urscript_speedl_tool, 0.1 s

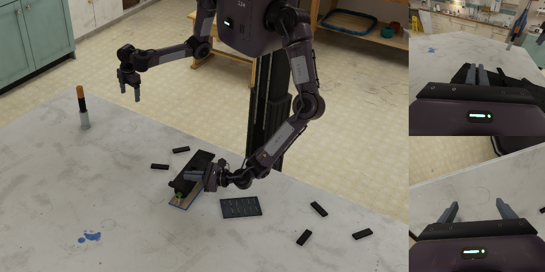R -321 1180 1839, -1 100 0, 72 1 -70, 90. L -49 1214 1340, -97 13 23, 22 -9 97, 6. Base. Camera 1332, 1 61 79, 100 -1 0

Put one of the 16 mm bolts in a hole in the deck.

speedl(in_tool([0.000, 0.000, 0.000, 0.00, 0.00, 0.00]), a=5) # right
rq_move(46) # right
speedl(in_tool([-0.011, 0.001, 0.005, 0.00, 0.00, 0.00]), a=5) # left
rq_move(247) # left
set_base([0.000, 0.000, 0.00])
